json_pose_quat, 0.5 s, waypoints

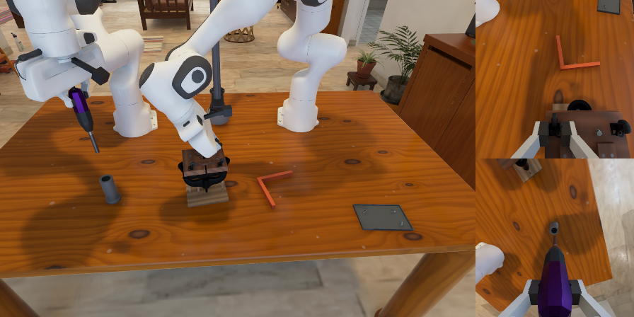R 479 -334 358, 1 0 -100, 92 -39 1, 32. L 422 -9 169, -8 58 -81, 99 13 0, 14. Camera 1118 3 669, -78 6 -63, 7 100 1
{"right": {"position": [0.479, -0.334, 0.358], "rotation": [0.002, 0.835, 0.550, 0.005], "gripper": 0.032}, "left": {"position": [0.422, -0.009, 0.169], "rotation": [0.230, -0.627, -0.716, -0.202], "gripper": 0.014}}

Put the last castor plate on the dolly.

{"right": {"position": [0.479, -0.335, 0.359], "gripper": 0.024}, "left": {"position": [0.422, -0.010, 0.198]}}
